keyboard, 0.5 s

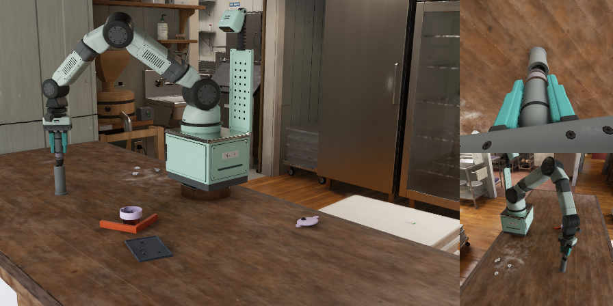R -621 425 1850, 0 100 -1, -98 0 -17, 31. Camera 597, 0 23 97, 100 -1 0

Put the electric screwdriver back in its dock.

> a4 x31
